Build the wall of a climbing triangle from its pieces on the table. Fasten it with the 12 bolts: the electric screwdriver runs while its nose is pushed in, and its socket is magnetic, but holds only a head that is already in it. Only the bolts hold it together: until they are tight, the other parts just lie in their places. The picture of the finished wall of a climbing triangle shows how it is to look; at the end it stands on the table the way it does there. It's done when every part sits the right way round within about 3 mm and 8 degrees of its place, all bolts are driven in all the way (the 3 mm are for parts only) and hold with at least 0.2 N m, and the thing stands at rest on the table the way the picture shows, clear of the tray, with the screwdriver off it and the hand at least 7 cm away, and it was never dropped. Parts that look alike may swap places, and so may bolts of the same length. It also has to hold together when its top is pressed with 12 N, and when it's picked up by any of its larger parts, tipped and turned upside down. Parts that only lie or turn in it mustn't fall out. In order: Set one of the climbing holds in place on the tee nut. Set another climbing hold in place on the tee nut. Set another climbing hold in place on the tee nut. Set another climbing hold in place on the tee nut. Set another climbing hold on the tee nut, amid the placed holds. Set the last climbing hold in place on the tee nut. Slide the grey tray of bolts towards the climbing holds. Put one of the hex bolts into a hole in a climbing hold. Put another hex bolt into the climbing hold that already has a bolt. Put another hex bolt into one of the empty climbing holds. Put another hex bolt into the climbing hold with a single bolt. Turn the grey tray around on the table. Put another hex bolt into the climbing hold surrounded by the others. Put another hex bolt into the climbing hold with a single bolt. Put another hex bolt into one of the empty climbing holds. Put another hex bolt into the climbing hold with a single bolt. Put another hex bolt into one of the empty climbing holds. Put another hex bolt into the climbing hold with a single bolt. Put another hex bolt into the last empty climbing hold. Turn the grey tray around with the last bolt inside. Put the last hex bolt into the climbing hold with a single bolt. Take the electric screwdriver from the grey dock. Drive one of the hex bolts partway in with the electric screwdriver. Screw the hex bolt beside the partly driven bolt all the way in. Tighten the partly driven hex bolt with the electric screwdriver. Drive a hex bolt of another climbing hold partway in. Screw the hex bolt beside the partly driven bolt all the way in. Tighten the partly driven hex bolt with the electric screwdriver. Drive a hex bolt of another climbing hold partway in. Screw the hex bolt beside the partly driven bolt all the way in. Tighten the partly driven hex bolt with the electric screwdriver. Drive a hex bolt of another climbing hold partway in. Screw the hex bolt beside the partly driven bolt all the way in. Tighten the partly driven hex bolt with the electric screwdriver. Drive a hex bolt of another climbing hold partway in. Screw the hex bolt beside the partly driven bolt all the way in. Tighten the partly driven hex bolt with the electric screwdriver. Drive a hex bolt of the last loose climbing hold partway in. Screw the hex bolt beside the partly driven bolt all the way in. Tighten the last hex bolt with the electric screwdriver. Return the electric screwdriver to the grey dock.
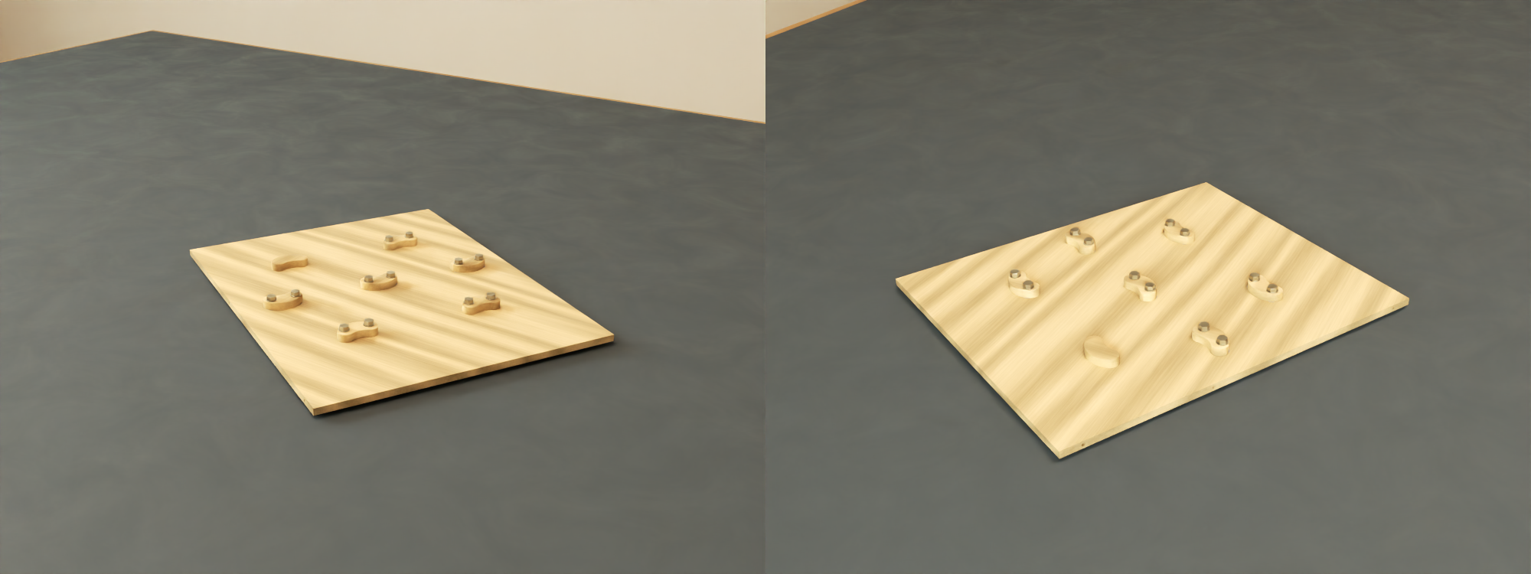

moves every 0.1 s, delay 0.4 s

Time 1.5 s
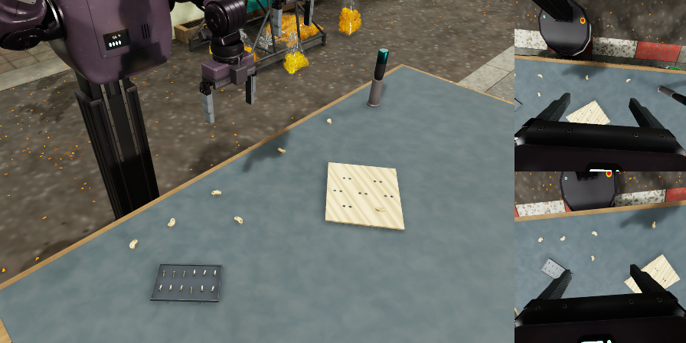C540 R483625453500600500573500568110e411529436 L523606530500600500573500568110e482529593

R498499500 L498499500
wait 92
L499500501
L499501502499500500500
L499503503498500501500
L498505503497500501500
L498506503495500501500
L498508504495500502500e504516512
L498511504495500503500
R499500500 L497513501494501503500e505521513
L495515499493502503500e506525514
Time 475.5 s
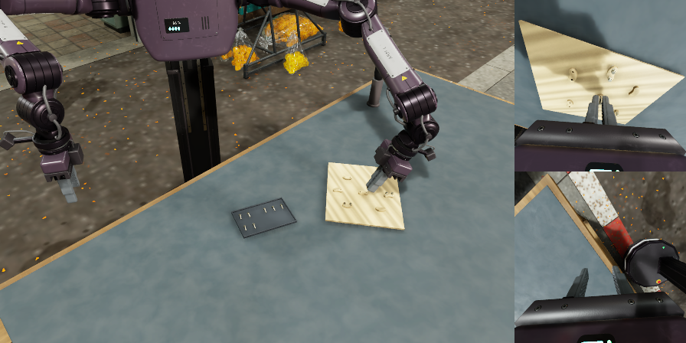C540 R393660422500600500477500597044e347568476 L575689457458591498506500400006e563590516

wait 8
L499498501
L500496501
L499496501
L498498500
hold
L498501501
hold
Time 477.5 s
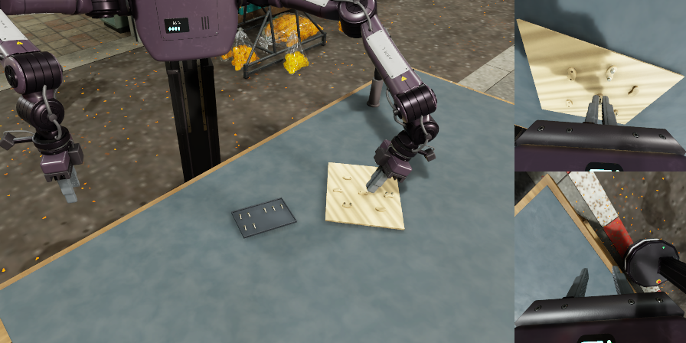C540 R393660422500600500477500597044e347568476 L575689456458591498506500400006e563590516

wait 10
L499494502
L498487502
L495479500498501499500
L491474499496503498500
L483480497492506495500
L475491494488509492500
L469497490485512489500
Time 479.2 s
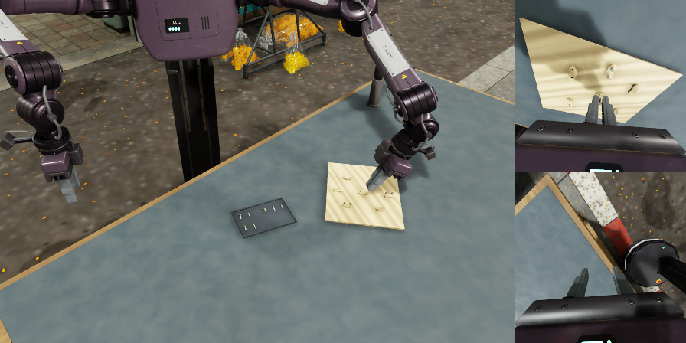C540 R393660422500600500477500597044e347568476 L575686456459591498505500400006e565587518

L466499487483513487500
L465499486483513486500e505496513
Re502503498 L466499486484514485500
L466499488484514484500e500499501
Re502503499 L466499490485514484500
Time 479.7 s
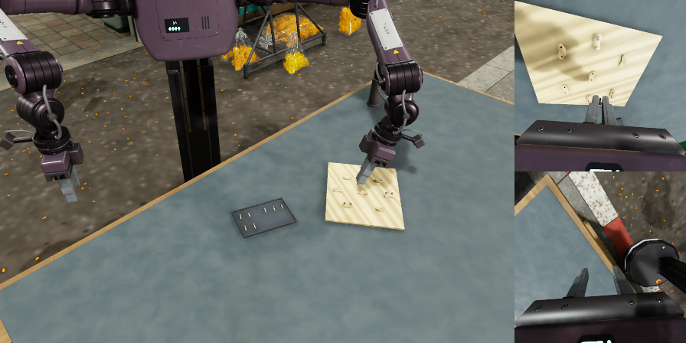C540 R393660422500600500477500597044e347568476 L563680452471595484488480403006e573583533

L465498490486513483500e496498489
Re502503499 L464501491487513482500
L464496488487513481500e490498476
L465498490488512480500
L465496487488512480500
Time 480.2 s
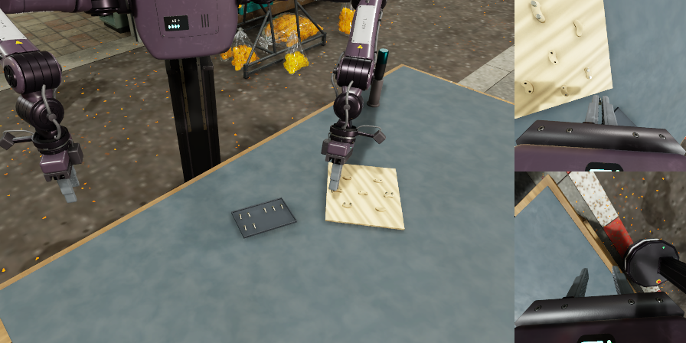C540 R393659422500600500477500597044e347568476 L546679445490592463458463417006e574582536

L465501488490512479500e476504460
L466501487490511479500
L467500487490510478500
L469499489492508479500
L472499490493507482500e463513466
